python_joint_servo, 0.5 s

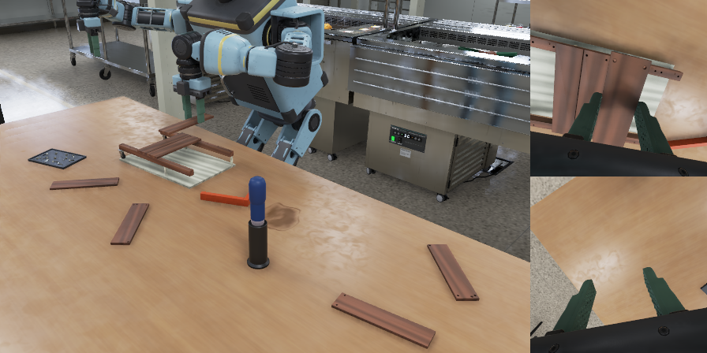R joints 115 70 -60 111 -83 114 -123, 441 -390 252, 0 0 -100, 26 97 0, 60. L joints 118 47 -83 120 -88 96 -99, 438 194 146, -1 1 -100, -14 99 1, 42. Torso joints 360. Base. Camera 1232 1317 619, -62 -65 -44, -72 70 0
right.servo_j([2.007, 1.218, -1.046, 1.933, -1.443, 1.984, -2.152])
right.gripper.move(0.060)
left.servo_j([2.066, 0.821, -1.453, 2.096, -1.543, 1.670, -1.726])
left.gripper.move(0.042)
torso.move(0.360)
base.move(0.000, 0.000, 0.000)

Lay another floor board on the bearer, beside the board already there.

left.servo_j([2.045, 0.820, -1.464, 2.087, -1.569, 1.654, -1.734])
left.gripper.move(0.034)
